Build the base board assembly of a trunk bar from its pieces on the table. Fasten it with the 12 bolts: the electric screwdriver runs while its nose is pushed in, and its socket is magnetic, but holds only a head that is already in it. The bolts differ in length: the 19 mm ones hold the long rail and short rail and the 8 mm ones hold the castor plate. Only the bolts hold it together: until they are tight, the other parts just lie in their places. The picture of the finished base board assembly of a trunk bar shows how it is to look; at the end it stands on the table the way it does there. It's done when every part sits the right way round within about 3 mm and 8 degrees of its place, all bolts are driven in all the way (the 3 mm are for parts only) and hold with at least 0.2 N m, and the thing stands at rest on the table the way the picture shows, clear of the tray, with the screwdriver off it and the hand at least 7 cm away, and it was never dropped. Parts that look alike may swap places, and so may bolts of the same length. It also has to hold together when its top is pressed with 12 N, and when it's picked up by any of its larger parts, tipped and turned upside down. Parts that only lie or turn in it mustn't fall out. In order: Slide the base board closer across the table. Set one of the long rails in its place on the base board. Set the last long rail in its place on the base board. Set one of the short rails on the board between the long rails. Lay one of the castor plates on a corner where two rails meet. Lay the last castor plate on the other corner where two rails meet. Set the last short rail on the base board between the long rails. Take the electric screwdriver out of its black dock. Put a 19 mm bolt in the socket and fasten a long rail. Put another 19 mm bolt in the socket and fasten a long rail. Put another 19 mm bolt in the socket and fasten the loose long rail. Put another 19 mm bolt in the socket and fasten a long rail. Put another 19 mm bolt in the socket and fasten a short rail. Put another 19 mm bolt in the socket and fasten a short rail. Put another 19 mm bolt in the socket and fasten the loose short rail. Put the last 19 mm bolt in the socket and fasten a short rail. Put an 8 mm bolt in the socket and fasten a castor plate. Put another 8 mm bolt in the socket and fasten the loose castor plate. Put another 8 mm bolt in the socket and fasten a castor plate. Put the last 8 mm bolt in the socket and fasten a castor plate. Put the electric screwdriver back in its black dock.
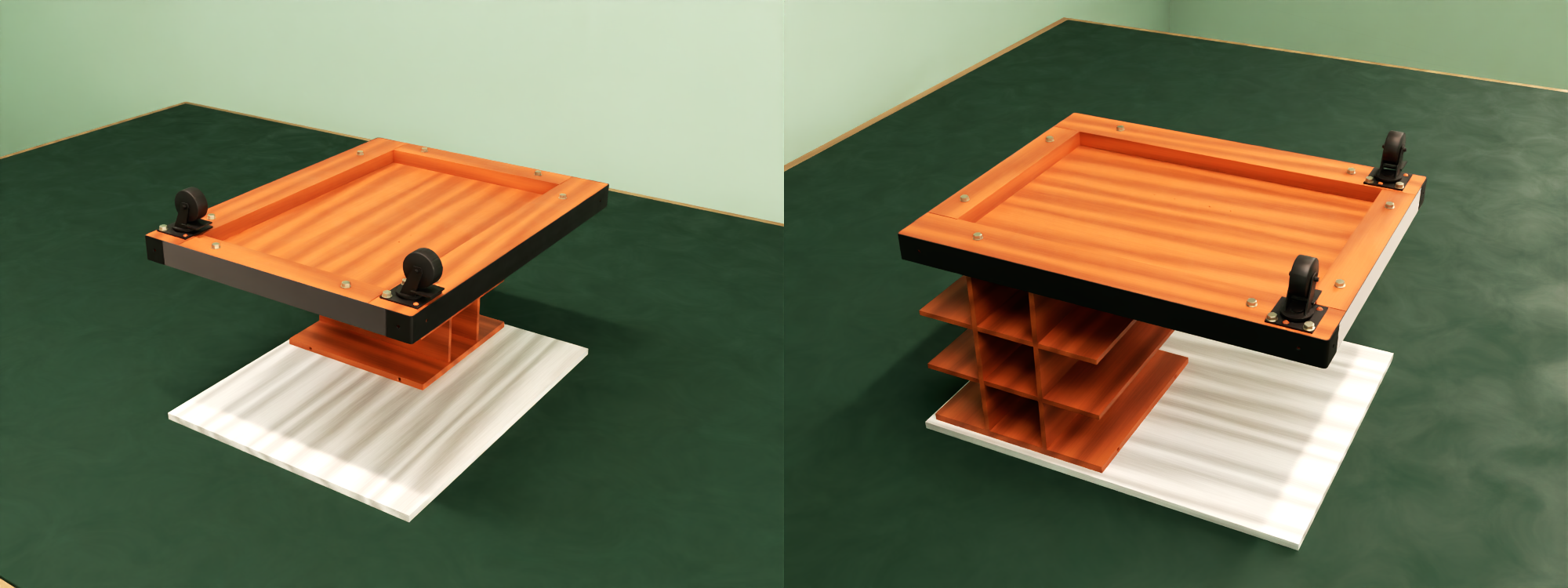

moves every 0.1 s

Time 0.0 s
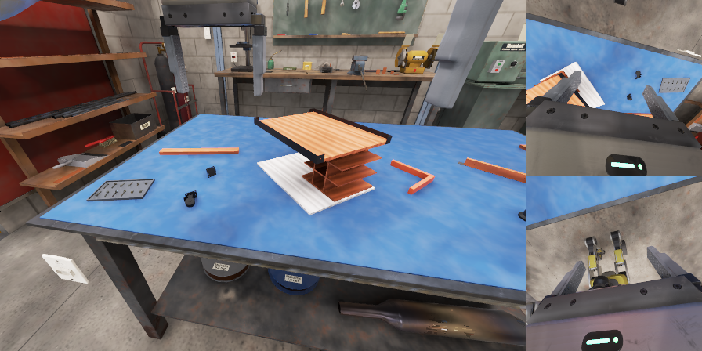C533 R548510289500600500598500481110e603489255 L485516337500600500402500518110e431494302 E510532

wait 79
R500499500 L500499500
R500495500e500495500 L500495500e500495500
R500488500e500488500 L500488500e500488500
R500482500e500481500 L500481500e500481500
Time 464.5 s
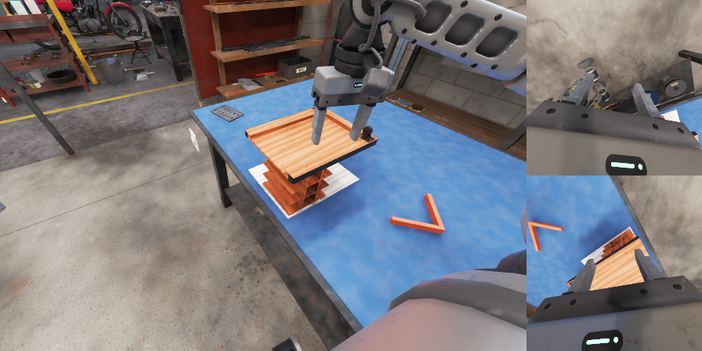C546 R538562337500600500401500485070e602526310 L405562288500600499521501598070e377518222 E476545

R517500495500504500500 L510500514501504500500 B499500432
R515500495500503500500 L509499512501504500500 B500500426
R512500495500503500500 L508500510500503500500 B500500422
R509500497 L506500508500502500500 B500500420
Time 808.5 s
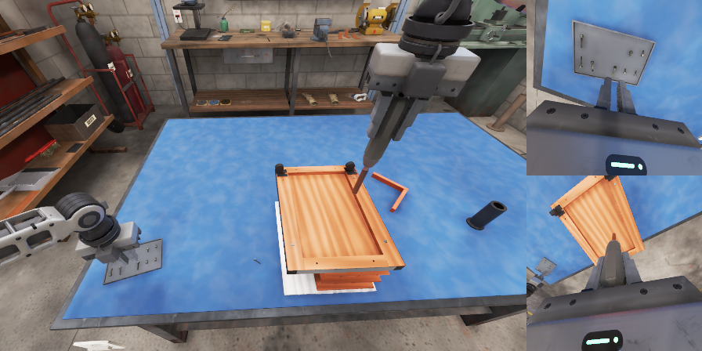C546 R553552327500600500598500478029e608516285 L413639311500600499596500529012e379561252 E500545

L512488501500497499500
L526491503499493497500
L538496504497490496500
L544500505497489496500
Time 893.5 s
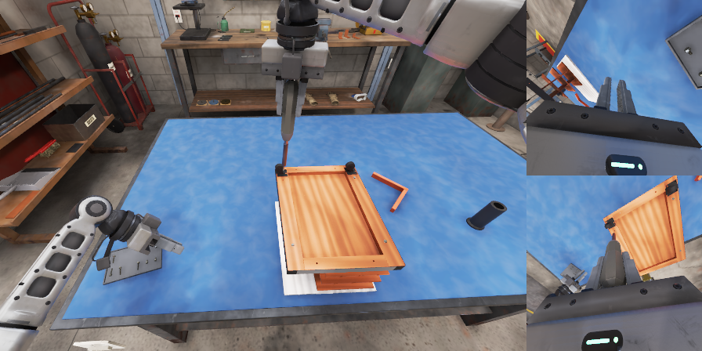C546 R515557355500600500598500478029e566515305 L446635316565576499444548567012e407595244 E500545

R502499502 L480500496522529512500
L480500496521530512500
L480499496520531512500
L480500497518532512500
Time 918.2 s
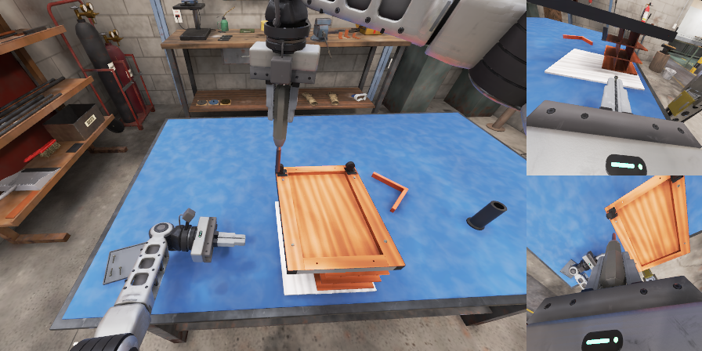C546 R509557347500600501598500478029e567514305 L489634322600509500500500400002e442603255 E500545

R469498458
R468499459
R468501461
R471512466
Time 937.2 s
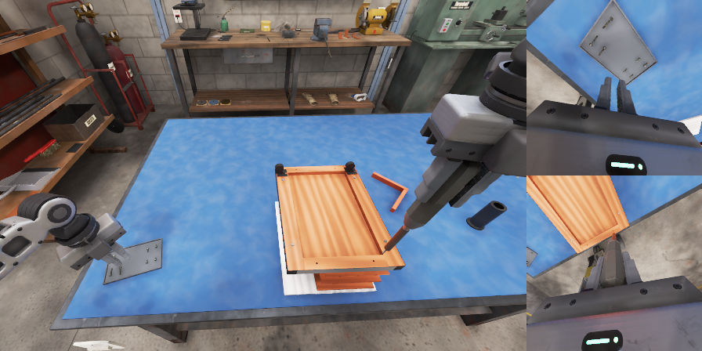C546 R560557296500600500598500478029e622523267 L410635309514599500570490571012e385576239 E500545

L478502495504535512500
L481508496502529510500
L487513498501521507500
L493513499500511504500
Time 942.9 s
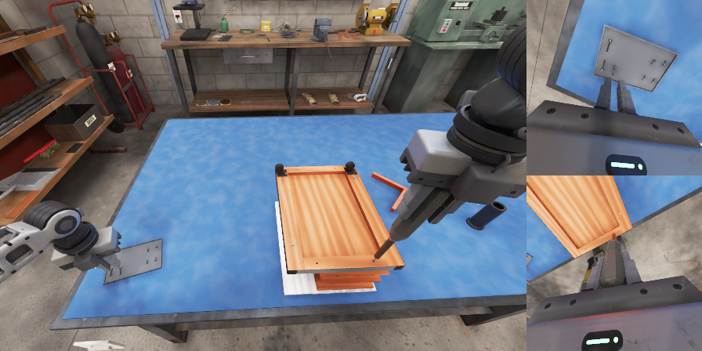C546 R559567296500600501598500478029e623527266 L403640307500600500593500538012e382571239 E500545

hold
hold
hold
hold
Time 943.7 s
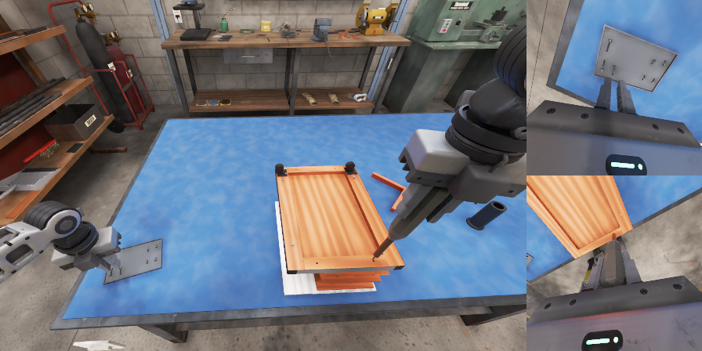C546 R559568297500600501598500478029e623527267 L403640307500600500593500538012e382572239 E500545

R501504500
R501505500
hold
R500505499
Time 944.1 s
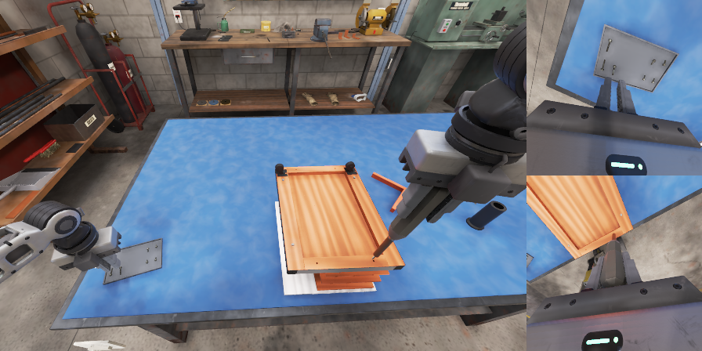C546 R559568297500600501598500478029e623527266 L403640307500600500593500538012e382572239 E500545

hold
hold
hold
hold
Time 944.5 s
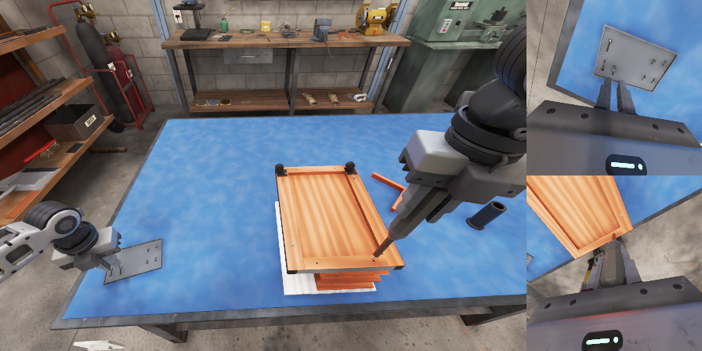C546 R559568297500600501598500478029e623527267 L403640307500600500593500538012e382571239 E500545

hold
hold
hold
hold
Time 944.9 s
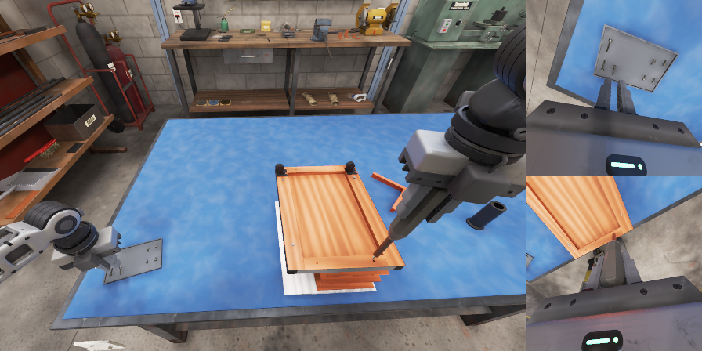C546 R559568297500600501598500478029e623527267 L403640307500600500593500538012e382571239 E500545

R501506499
hold
hold
hold
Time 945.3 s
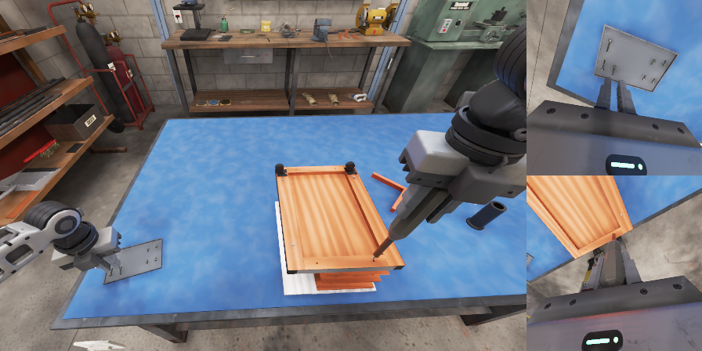C546 R559568297500600501598501478029e623527266 L403640307500600500593500538012e382571239 E500545

hold
Re498519505
Le502503499
R500505500e499510502
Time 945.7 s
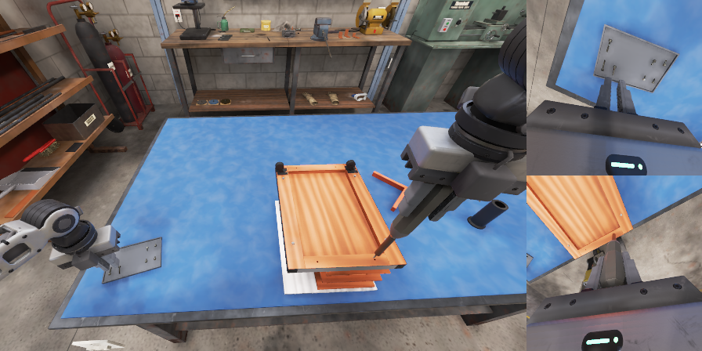C546 R559567297500600501598500478029e623530267 L403639307500600500593500538012e382571239 E500545

R500506500 L500502501
R500503499
R500499499 L500500501
R501496499
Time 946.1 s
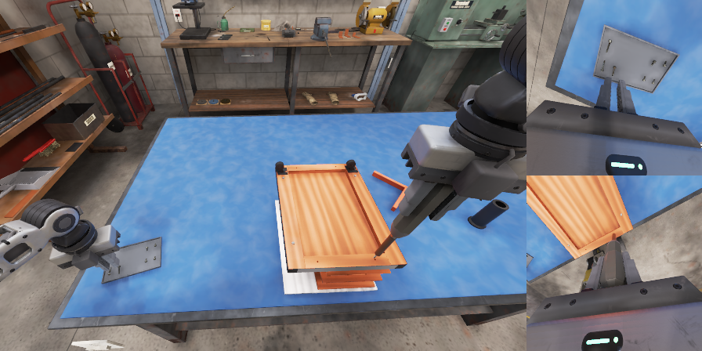C546 R559566297500600501598500478029e622530268 L403639307500600500592500538012e382572239 E500545

R501496499
hold
R501500500
R500503500
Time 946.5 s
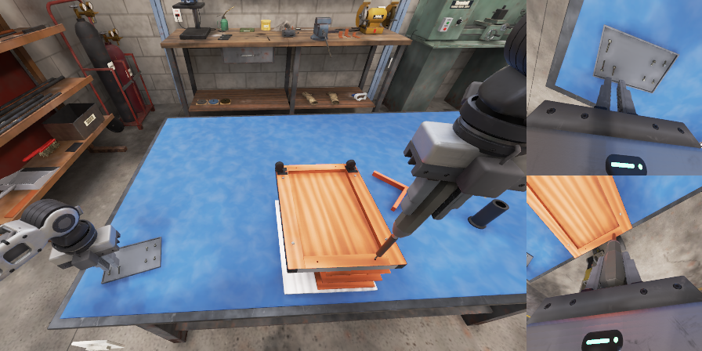C546 R559565296500600500598500478029e622530268 L403639307500600500592500538012e382572239 E500545

R500504499
hold
hold
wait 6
R500503500
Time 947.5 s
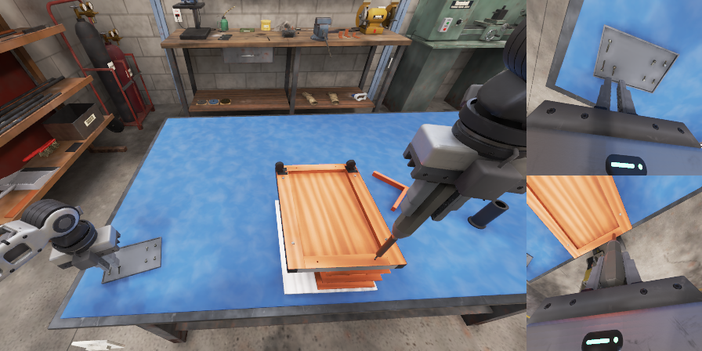C546 R559566296500600501598500478029e623530267 L403639307500600500593500538012e382572239 E500545

R500504500
R500505500
hold
hold
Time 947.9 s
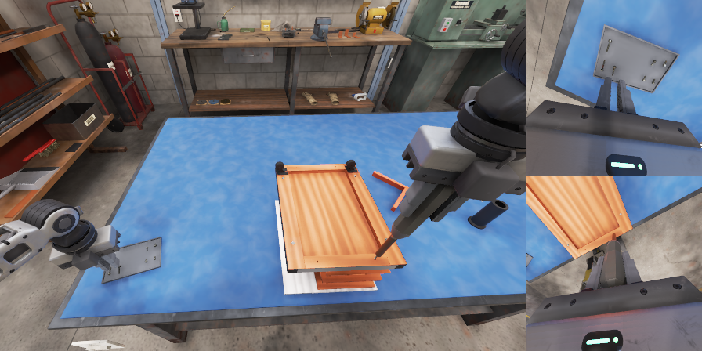C546 R559566296500600501598500478029e623530267 L403639307500600500593500538012e383572239 E500545

R500504500
hold
hold
R501505500
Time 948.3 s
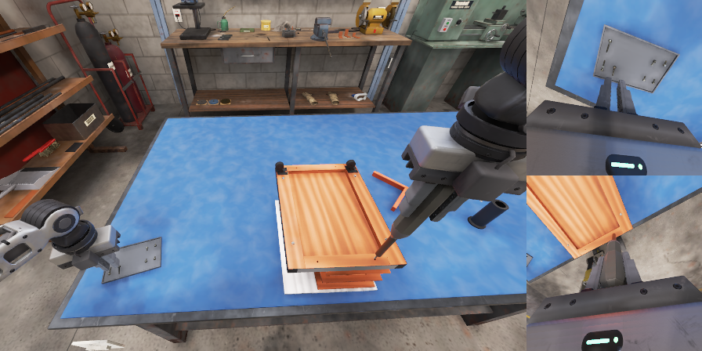C546 R559566296500600501598500478029e623530268 L403639307500600500593500538012e383572239 E500545

hold
hold
R500504499
R500504499
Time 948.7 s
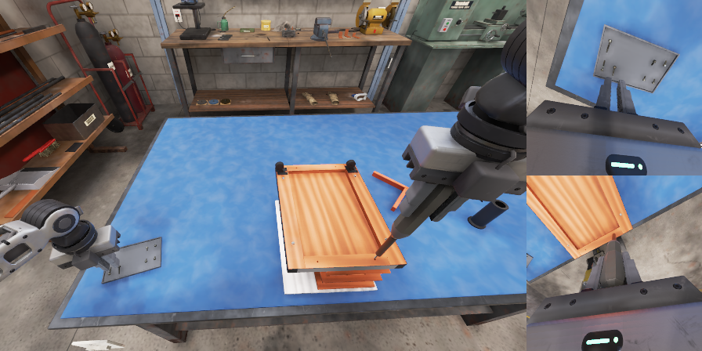C546 R559566296500600501598500478029e623530267 L403639307500600500593500538012e383572239 E500545

hold
hold
hold
Re497520505
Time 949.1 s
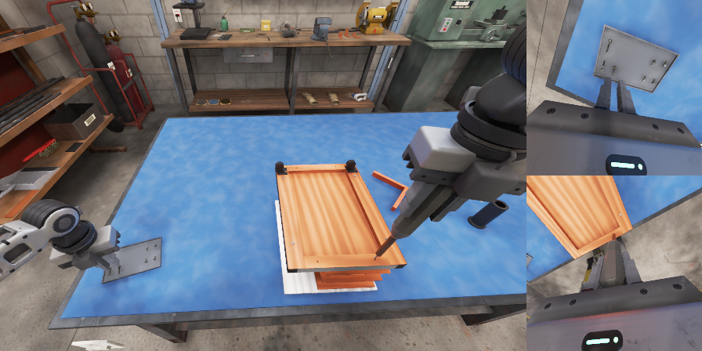C546 R559566296500600501598500478029e623530267 L403639307500600500593500538012e383572239 E500545

Le500500500
R500505500e499510502
hold
R501503499
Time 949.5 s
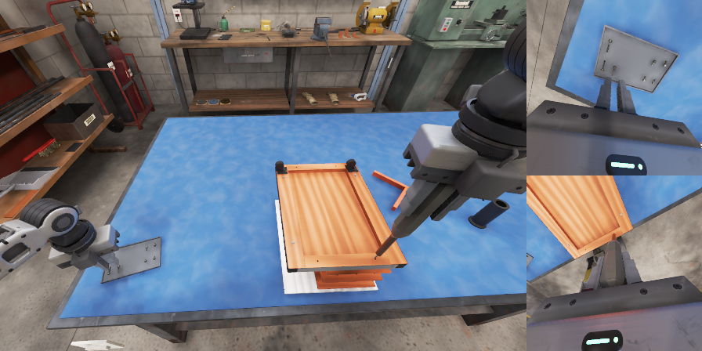C546 R559566297500600501598501478029e622534269 L403638307500600500592500538012e382572239 E500545

R501499500
R500496500e500493500
R500495500
R500496501
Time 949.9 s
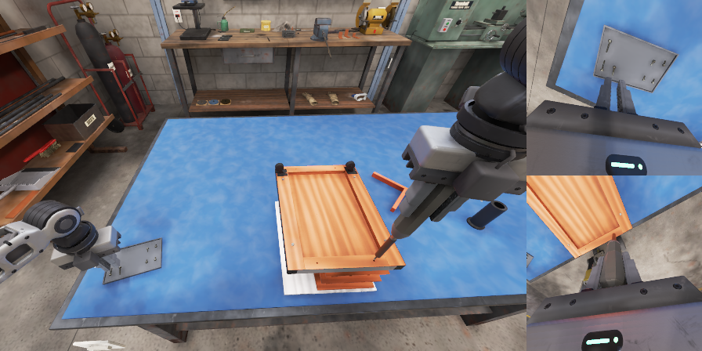C546 R559567296500600501598500478029e622535269 L403640307500600500593500538012e383572239 E500545

R500499500
R500500500
R500503499
hold
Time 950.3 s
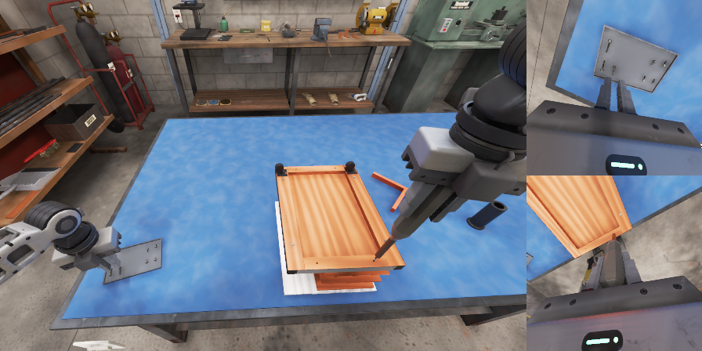C546 R559567296500600500598500478029e622535269 L403640307500600500593500538012e383572239 E500545

R500501500
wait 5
R500500500 L500499500
hold
R500501500
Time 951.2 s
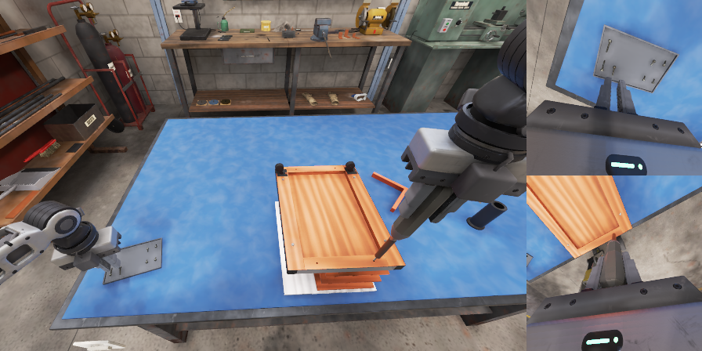C546 R559567296500600500598500478029e622535269 L403640307500600500592500538012e383572239 E500545

R500502500
hold
hold
R500502501
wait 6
R500502500499500500500
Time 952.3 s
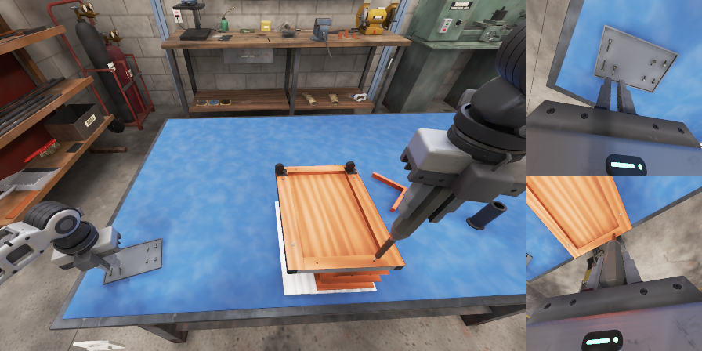C546 R559567297500600500598500478029e622535269 L403640307500600500593500538012e383572239 E500545

hold
R502502500
R502502498
R501502497
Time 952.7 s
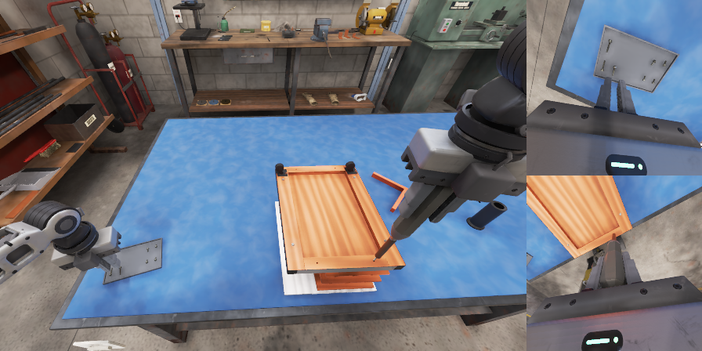C546 R559567296499600500598501478029e622535268 L403640307500600500593500538012e383572239 E500545

R500502497
R499502498
R499502499
R498502499
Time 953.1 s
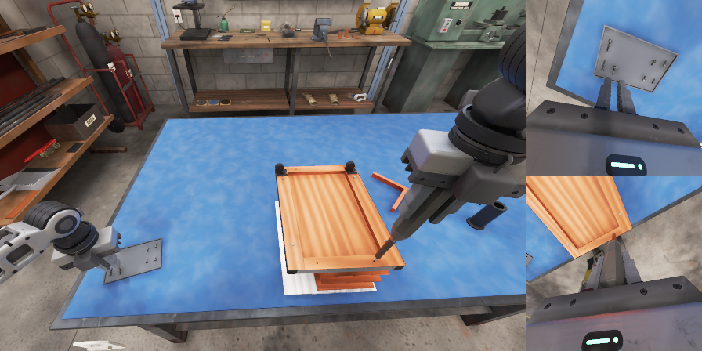C546 R559567296500600501598500478029e622535269 L403640307500600500593500538012e383572239 E500545

R499502500
hold
R500502501
hold
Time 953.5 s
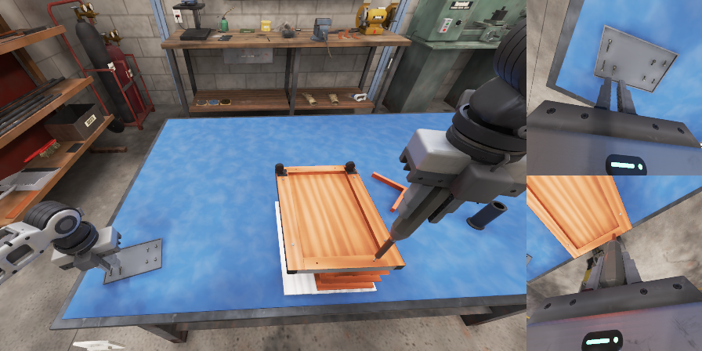C546 R559567296500600500598500478029e621535269 L403640307500600500593500538012e383572239 E500545

R500502501
R501502501
R502502500
R502502500
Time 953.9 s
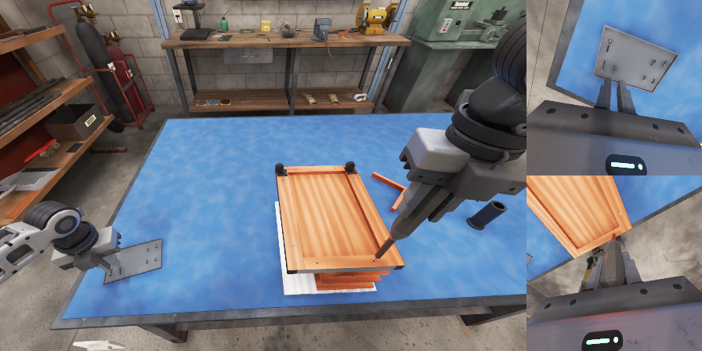C546 R559567297500600499598500478029e622535269 L403640307500600500593500538012e383572239 E500545

R502502500
R502502499
hold
R502502498
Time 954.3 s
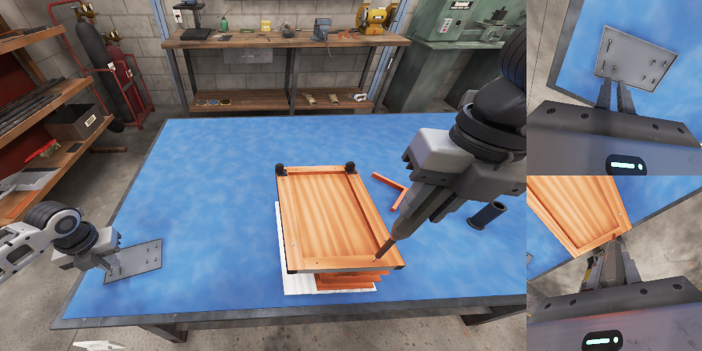C546 R559567297499600500598501478029e622535268 L403640307500600500593500538012e383572239 E500545

R502502498
R501502497
hold
hold
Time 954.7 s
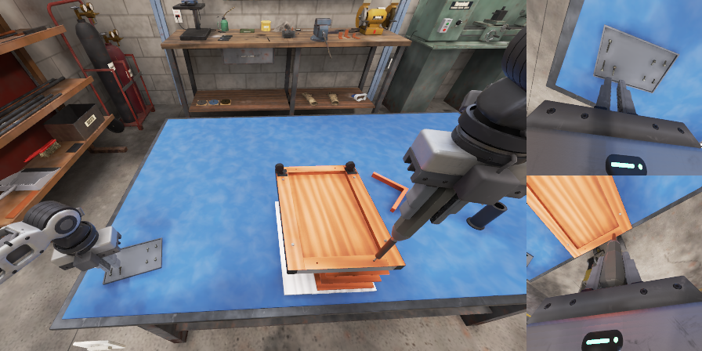C546 R560567296499600501598501478029e623535267 L403640307500600500593500538012e383572239 E500545

R500502497
R499502497
R499503498
hold
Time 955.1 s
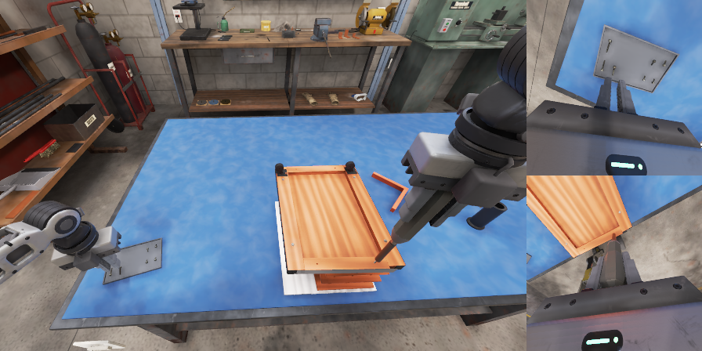C546 R559568295500600499598500478029e622535268 L403640307500600500593500538012e383572239 E500545

hold
R500500500501500500500
R500502500
R500502500
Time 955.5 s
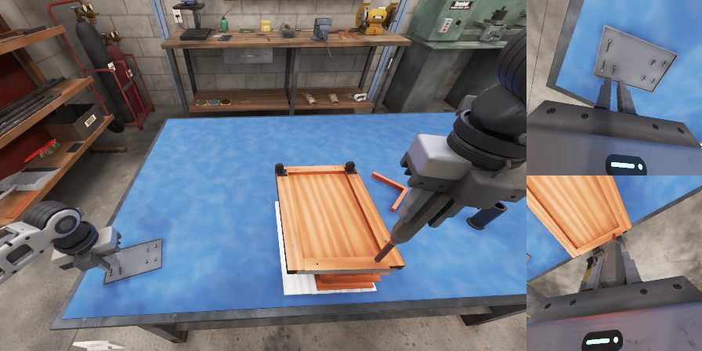C546 R559569295500600500598500478029e622535268 L403640307500600500593500538012e383572239 E500545

R500502500
R500502500
R500502500500500501500
R500502500
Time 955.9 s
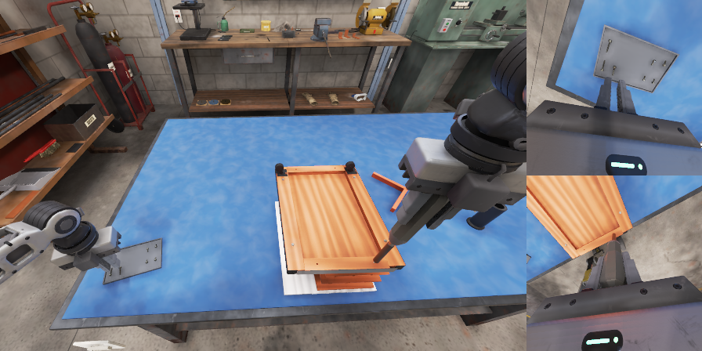C546 R559570295499600500598501478029e622536267 L403640307500600500593500538012e383572239 E500545

R500503500
R500504500
hold
hold
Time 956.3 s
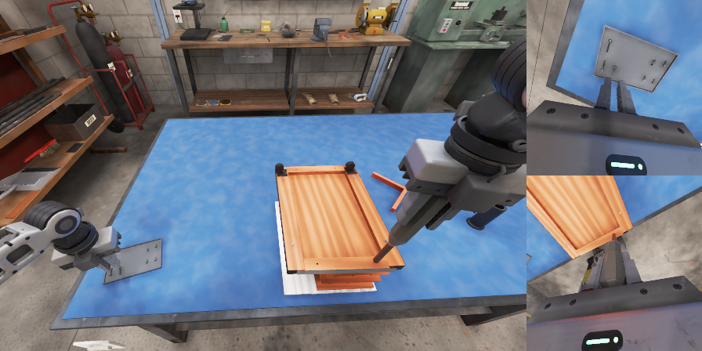C546 R559570296499600500598501478029e623536267 L403640307500600500593500538012e383572239 E500545

R500502500500500499500
hold
hold
R500499500500500500500
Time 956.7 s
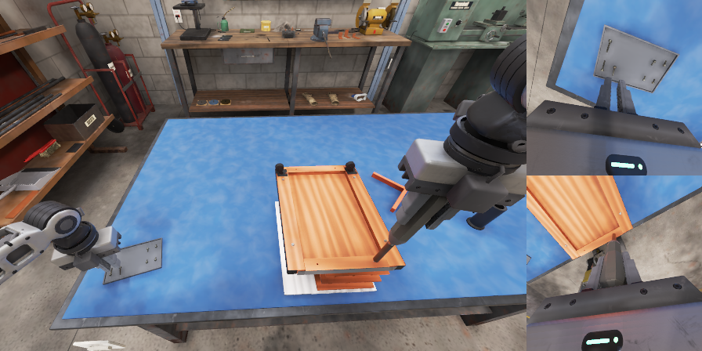C546 R559570296500600501598500478029e623536267 L403640307500600500593500538012e383572239 E500545

hold
hold
hold
hold
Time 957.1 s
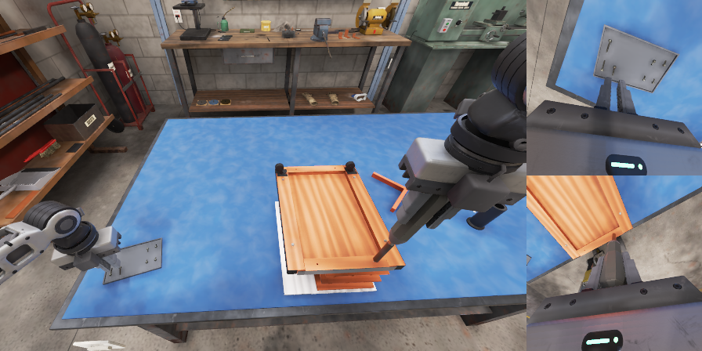C546 R559570296500600501598500478029e622536267 L403640307500600500593500538012e383572239 E500545

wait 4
R500502500
R500503500
R500504500
hold
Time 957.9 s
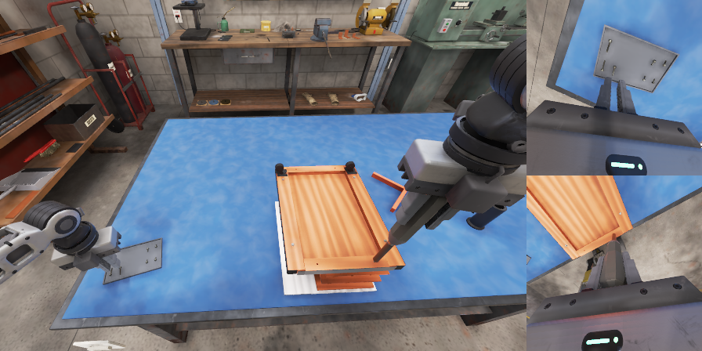C546 R559570296500600501598500478029e622536267 L403640307500600500593500538012e383572239 E500545

R500504500
hold
R500504500
R501504500
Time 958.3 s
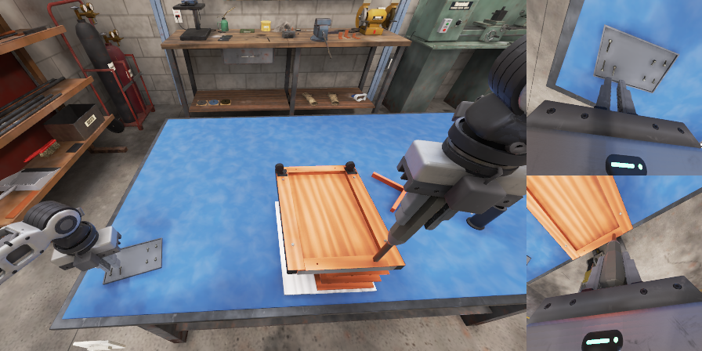C546 R559571296500600501598500478029e623536267 L403640307500600500593500538012e383572239 E500545

hold
hold
hold
hold
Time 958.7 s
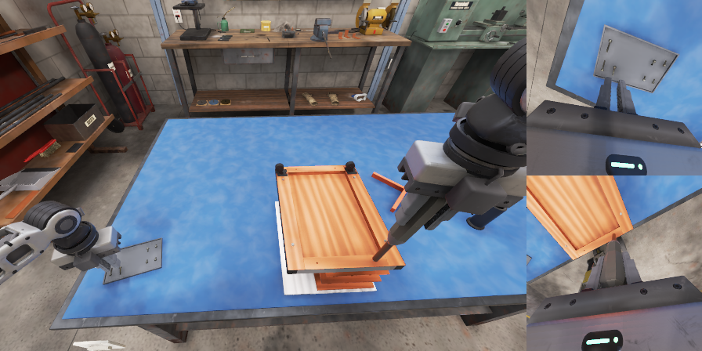C546 R559571296499600501598501478029e623536267 L403640307500600500592500538012e383572239 E500545

Re497512503
R500504500
R500505500
hold
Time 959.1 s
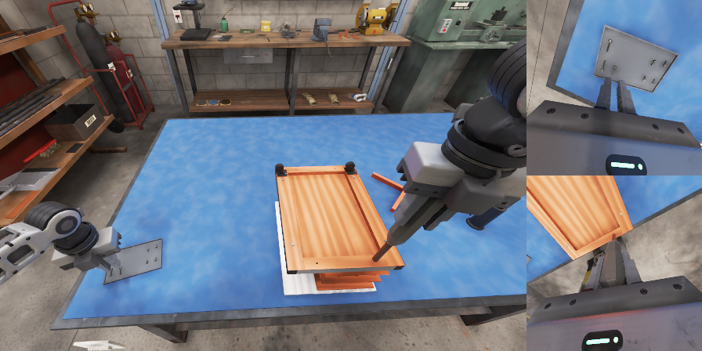C546 R559571296499600501598501478029e622539268 L403640307500600500593500538012e383572239 E500545

R500505500
hold
hold
R501505499
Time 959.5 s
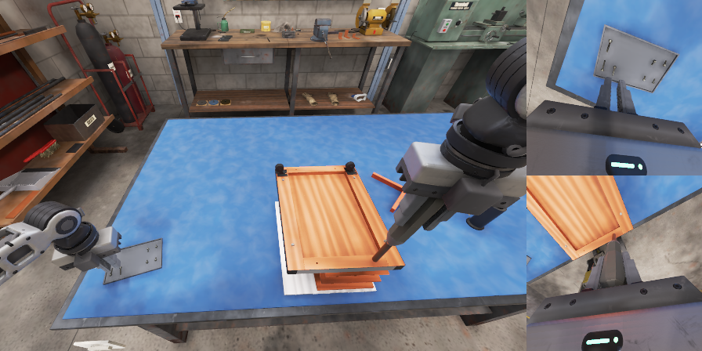C546 R559572296500600501598501478029e622539268 L403640307500600500593500538012e383572239 E500545

hold
hold
hold
R500505500
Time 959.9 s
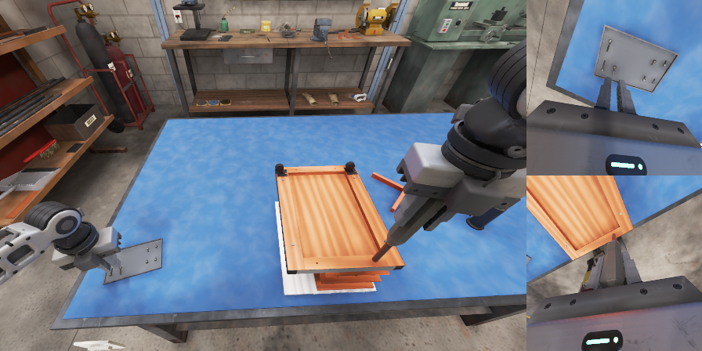C546 R559572296499600501598501478029e622539267 L403640307500600500593500538012e383572239 E500545

hold
hold
hold
hold
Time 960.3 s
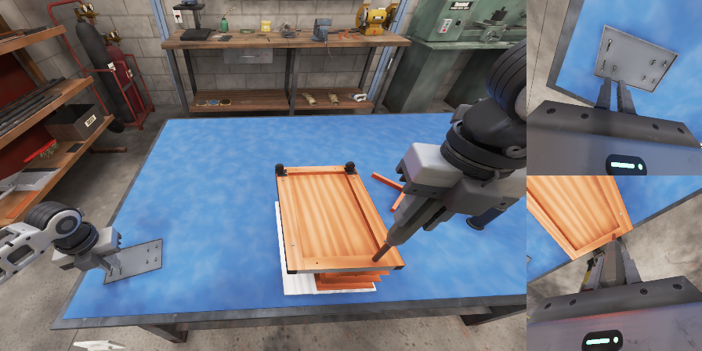C546 R559572296500600501598501478029e622540268 L403640307500600500593500538012e383572239 E500545

R501505500
hold
hold
hold
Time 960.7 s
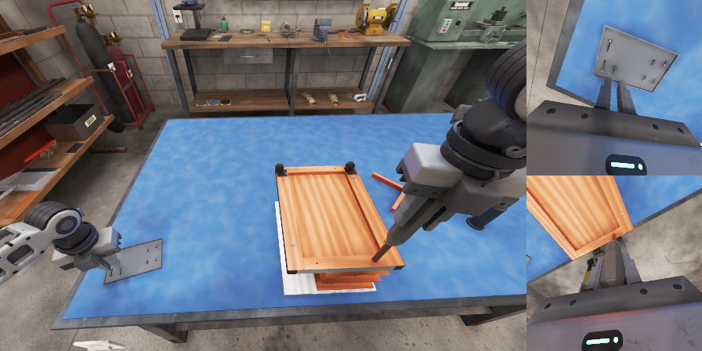C546 R559572296499600501598501478029e622540267 L403640307500600500593500538012e383572239 E500545

hold
R500505499
hold
hold
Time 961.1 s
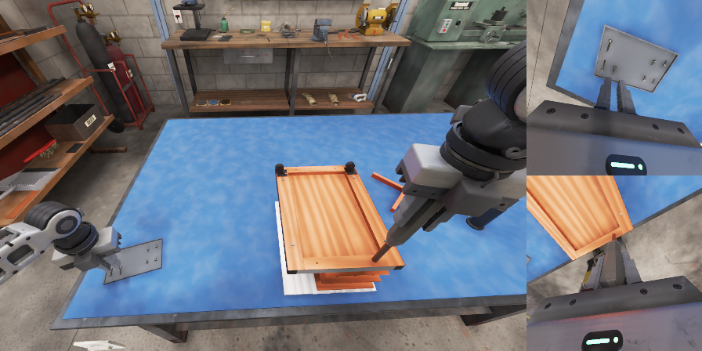C546 R559572296500600501598501478029e622540268 L403640307500600500593500538012e383572239 E500545

R501505500
hold
hold
hold
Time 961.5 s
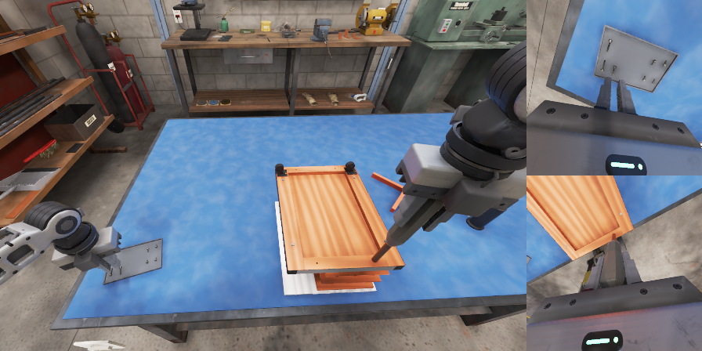C546 R559572296499600501598501478029e622540267 L403640307500600500593500538012e383572239 E500545

R500505500
hold
hold
R501505499
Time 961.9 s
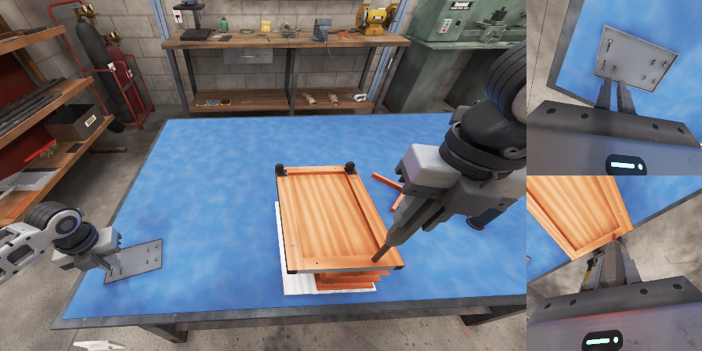C546 R559572296500600501598501478029e622540268 L403640307500600500593500538012e383572239 E500545

hold
hold
R500505500
R500506500
